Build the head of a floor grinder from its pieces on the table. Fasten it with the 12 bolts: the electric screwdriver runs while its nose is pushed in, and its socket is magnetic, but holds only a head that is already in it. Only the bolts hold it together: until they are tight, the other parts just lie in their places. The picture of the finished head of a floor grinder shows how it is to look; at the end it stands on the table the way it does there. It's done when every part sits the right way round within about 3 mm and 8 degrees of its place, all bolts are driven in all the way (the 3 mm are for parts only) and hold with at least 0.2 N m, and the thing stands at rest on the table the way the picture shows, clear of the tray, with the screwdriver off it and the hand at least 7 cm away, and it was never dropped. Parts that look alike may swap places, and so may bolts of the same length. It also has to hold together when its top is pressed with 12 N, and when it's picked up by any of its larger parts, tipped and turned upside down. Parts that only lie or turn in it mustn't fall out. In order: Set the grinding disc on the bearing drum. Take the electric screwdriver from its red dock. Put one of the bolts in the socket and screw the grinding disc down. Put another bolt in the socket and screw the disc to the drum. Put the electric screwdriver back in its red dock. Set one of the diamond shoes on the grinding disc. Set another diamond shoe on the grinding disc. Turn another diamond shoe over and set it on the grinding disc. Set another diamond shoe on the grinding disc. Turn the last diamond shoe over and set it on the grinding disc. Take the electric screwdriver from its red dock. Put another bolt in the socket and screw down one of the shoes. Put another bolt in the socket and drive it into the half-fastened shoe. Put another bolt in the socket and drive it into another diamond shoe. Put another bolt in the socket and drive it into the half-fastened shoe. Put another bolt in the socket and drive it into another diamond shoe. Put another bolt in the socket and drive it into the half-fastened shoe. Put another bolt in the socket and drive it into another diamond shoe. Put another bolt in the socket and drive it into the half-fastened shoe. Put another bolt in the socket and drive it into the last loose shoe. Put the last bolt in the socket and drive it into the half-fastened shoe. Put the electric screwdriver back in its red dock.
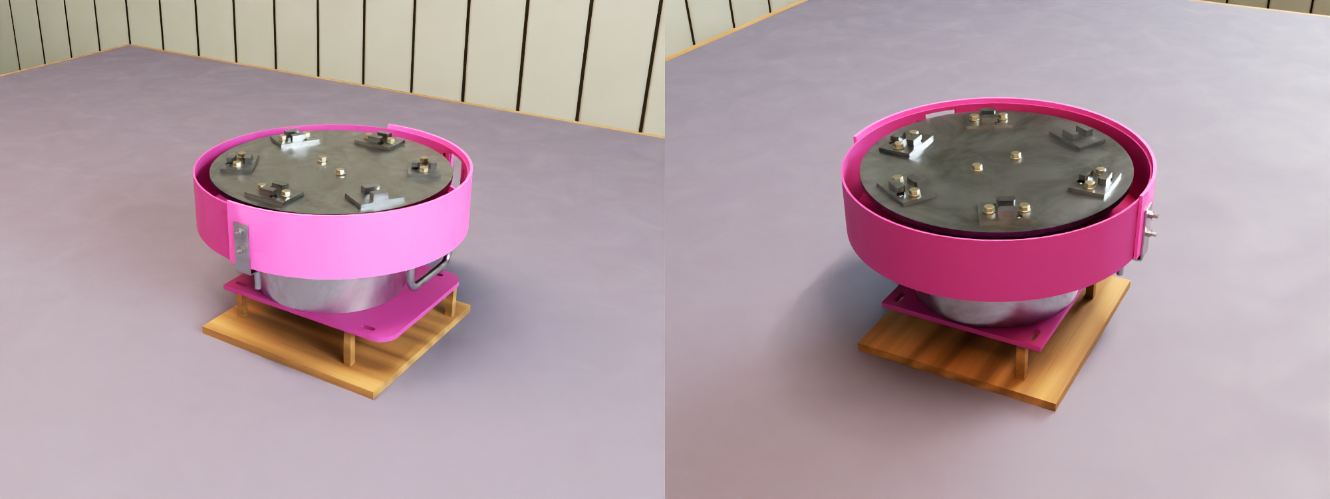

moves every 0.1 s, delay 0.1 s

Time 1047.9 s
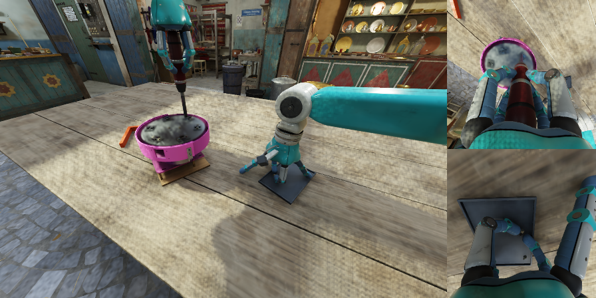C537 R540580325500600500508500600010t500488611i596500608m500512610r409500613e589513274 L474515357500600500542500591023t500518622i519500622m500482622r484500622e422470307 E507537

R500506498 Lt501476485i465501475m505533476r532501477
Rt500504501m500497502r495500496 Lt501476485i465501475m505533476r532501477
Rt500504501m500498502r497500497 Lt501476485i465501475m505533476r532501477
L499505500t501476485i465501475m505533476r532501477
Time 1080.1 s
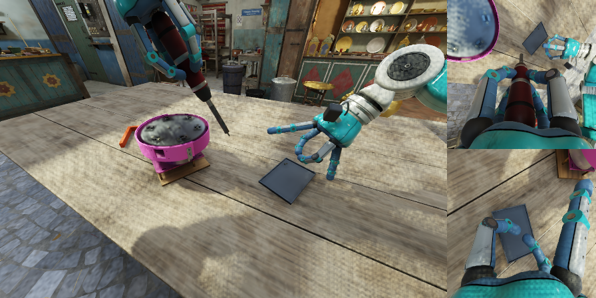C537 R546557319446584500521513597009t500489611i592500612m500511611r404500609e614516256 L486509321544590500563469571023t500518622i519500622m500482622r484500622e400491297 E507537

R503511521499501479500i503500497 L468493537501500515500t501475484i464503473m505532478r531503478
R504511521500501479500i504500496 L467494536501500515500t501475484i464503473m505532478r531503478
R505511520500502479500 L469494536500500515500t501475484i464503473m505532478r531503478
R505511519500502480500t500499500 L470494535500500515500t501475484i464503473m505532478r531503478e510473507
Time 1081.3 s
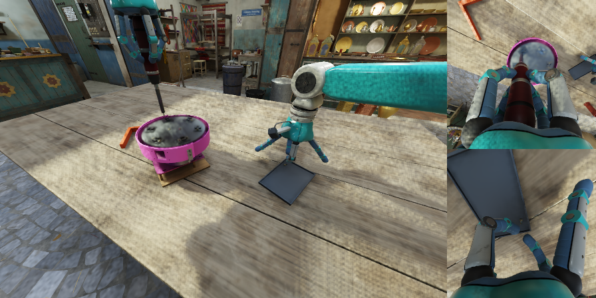C537 R551572337500600500530500595012t500487611i592500612m500513611r404500609e590506277 L458509354500600500571500571023t500518622i519500622m500482622r484500622e407469304 E507537

R500498499 Lt501475484i464503473m505532478r531503478
Lt501475484i464503473m505532478r531503478
Lt501475484i464503473m505532478r531503479
Lt501475484i464503473m505532478r531503479
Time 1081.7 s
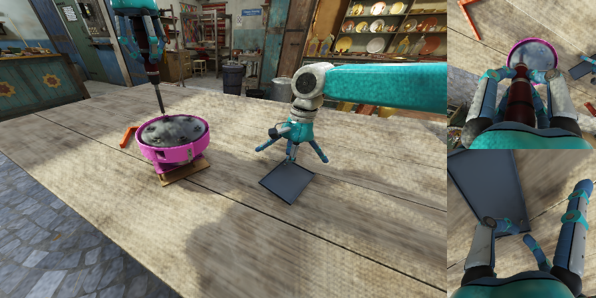C537 R551572336500600500530500595012t500487611i592500612m500513611r404500609e590506277 L458509354500600500571500571023t500518622i519500622m500482622r484500622e407469304 E507537

Lt501475484i464503473m505532478r531503479
Lt501475484i463503472m505532478r531503478
Lt501475484i463503472m505532478r531503478
Lt501475484i464503473m505532478r531503478
Lt501475484i464503474m505532478r531503478
L499500498t501475484i464503473m505532478r531503478
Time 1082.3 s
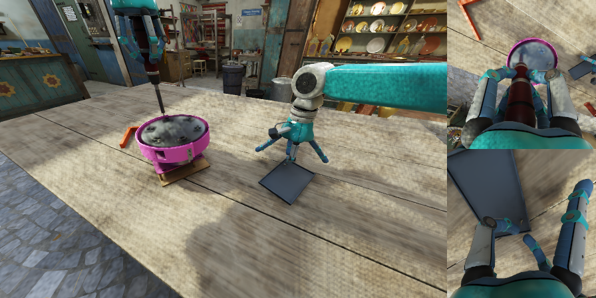C537 R551572336500600500530500595012t500487611i592500612m500513611r404500609e590506277 L458509354500600500571500571023t500518622i519500622m500482622r484500622e407469304 E507537

L499503497t501475484i464503473m505532478r531503478
L499504497t501475484i464503473m505532478r531503478
L499502498t501475484i464503473m505532478r531503478
L499502498t501475484i464503473m505532478r531503478
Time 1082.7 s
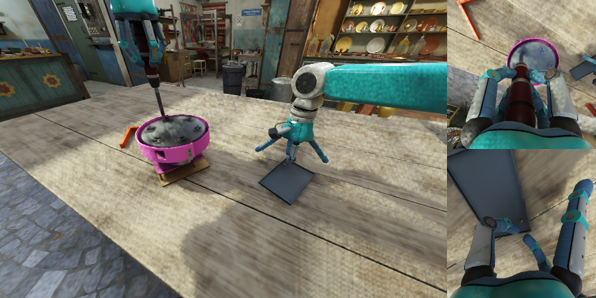C537 R551572336500600500530500595012t500487611i592500612m500513611r404500609e590506277 L458511353500600500571500571023t500518622i519500622m500482622r484500622e406470303 E507537

L499502498t501475484i464503473m505532478r531503478
L500502498t501475484i464503473m505532478r531503478
L500501498t501475484i464503473m505532478r531503478
Lt501475484i464503473m505532478r531503478
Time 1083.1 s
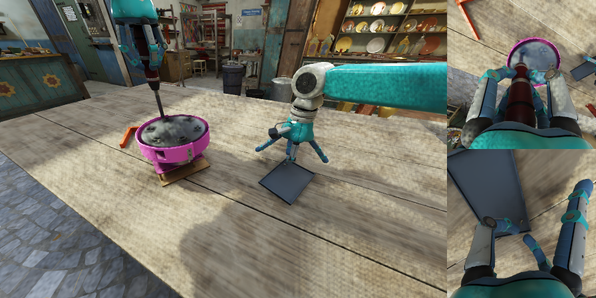C537 R551572336500600500530500595012t500487611i592500612m500513611r404500609e590506277 L458513353500600500571500571023t500518622i519500622m500482622r484500622e406471303 E507537

Lt501475484i465503474m505532478r531503478
L500501499t501475485i465503474m505532478r531503478
Lt501475485i465503474m505532478r531503478
Lt501475485i465503474m505532478r531503478
Lt501476485i465503474m505532478r531503478
Lt501476485i465503474m505532478r531503478
Lt501476485i465503474m505532478r531503478
Lt501475485i465503474m505532478r531503478
Lt501475485i465503474m505532478r531503478
Lt501476485i465503474m505532478r531503478
L500499499t501476485i465503474m505532477r531503478
L499497499t501476485i465503474m505532478r531503478
L500496499t501475485i465503474m505532478r531503478
L501495499t501475485i464503474m505532478r531503478
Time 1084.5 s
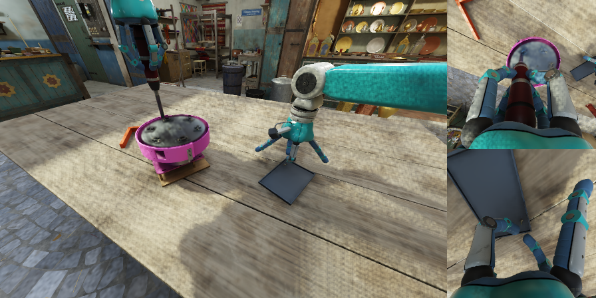C537 R551572337500600500530500595012t500487611i592500612m500513611r404500609e590506277 L457513353500600500571500571023t500518622i519500622m500482622r484500622e406471303 E507537

L501496499t501475484i464503474m505532478r531503478
L500498499t501475484i464503474m505532477r531503478
L500501500t501475484i465503474m505532477r531503478
L500502499t501475484i465503474m505532477r531503478
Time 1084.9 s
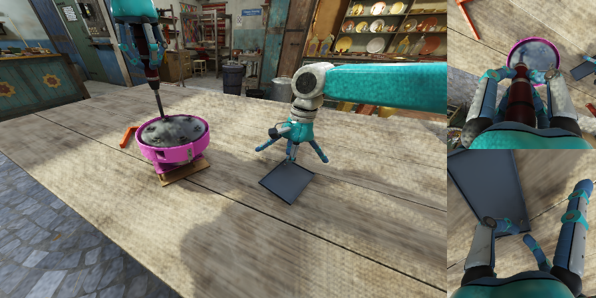C537 R551572336500600500530500595012t500487611i592500612m500513611r404500609e590506277 L458512353500600500571500571023t500518622i519500622m500482622r484500622e406470303 E507537

L500501499t501476485i465503474m505532478r531503478
Lt501476485i465503474m505532478r531503478
Lt501475484i465503474m505532477r531503478
Lt501475484i465503474m505532478r531503478
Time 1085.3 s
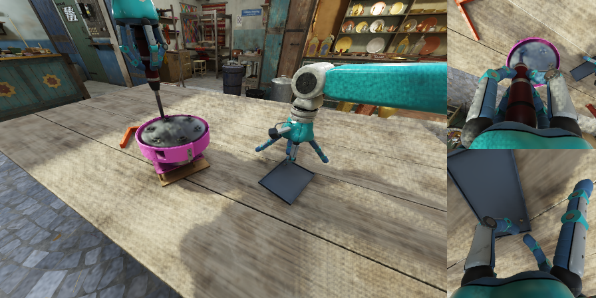C537 R551572337500600500530500595012t500487611i592500612m500513611r404500609e590506277 L458513353500600501571499571023t500518622i519500622m500482622r484500622e406471303 E507537

Lt501475484i465503474m505532477r531503478
Lt501476485i465503474m505532478r531503478
Lt501476485i465503474m505532478r531503478
Lt501475484i465503474m505532477r531503478
Lt501475484i465503474m505532478r531503478
Lt501475484i465503474m505532477r531503478
Lt501476485i465503474m505532478r531503478
Lt501476485i465503474m505532478r531503478
L500499498t501475485i465503475m505532478r531503478
L500497498t501475484i465503474m505532478r531503478
L500496499t501475484i465503474m505532478r531503478
L501495498t501475484i464503474m505532477r531503478
L501496498t501475485i464503474m505532478r531503478
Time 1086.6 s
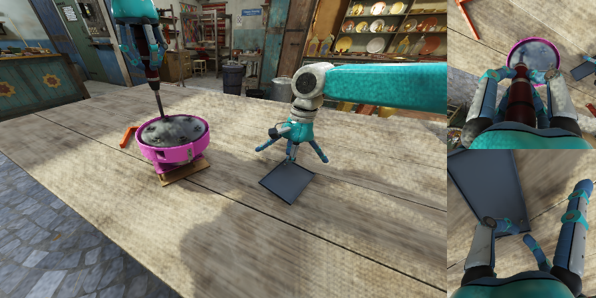C537 R551572336500600500530500595012t500487611i592500612m500513611r404500609e590506277 L458512353500600500571500571023t500518622i519500622m500482622r484500622e406471303 E507537

L501498498t501475485i465503474m505532478r531503478
L500501499t501475484i465503474m505532478r531503478
L500502499t501475484i465503474m505532478r531503478
Lt501475485i465503474m505532478r531503478
